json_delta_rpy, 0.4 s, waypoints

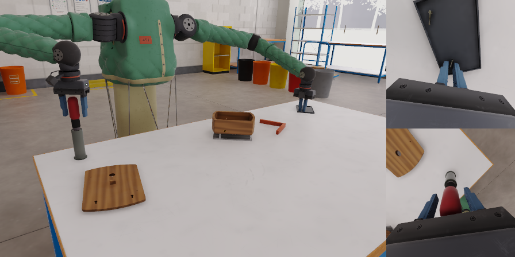R 531 -510 177, 0 0 -100, -64 -77 0, 62. L 608 741 15, -1 1 -100, 98 22 -1, 12. Camera 1578 -705 477, -78 53 -34, 56 83 1

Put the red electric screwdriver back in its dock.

{"right": {"position": {"x": 0.1, "y": 0.0, "z": -0.1}, "rotation": {"roll": 0.0, "pitch": 0.0, "yaw": -0.6}}, "left": {"position": {"x": 0.8, "y": 0.4, "z": -0.7}, "rotation": {"roll": 0.1, "pitch": 0.0, "yaw": 0.0}, "grip": 0.00}}
